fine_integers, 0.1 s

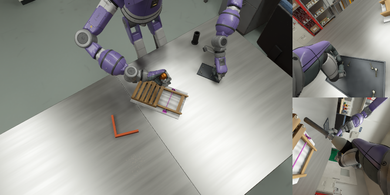R 500 -209 157, 89 27 -37, -23 96 15, 0, tips 36 63 103, 20 36 70, 5 35 69, -9 32 63. L 537 125 4, 5 -5 -100, -95 31 -6, 4, tips 17 -33 106, 18 -61 108, 6 -43 74, -10 -41 66. Base. Camera 899 -590 1100, -39 22 -89, 55 84 -3
49981,-20865,15684,-1306,19555,3049,0,3550,6284,10329,1985,3648,6962,537,3546,6904,-904,3197,6327,53658,12469,397,-18371,25356,-1137,396,1718,-3315,10643,1824,-6111,10774,616,-4311,7443,-980,-4061,6561,0,0,0

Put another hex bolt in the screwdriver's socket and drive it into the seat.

49938,-20872,15728,-1309,19615,3044,0,3457,6538,10203,2109,4551,5562,484,4449,5607,-1082,4399,5327,53682,12414,-222,-18354,25337,-1197,355,1723,-3299,10646,1836,-6026,10757,612,-4315,7455,-982,-4060,6570,0,1,0
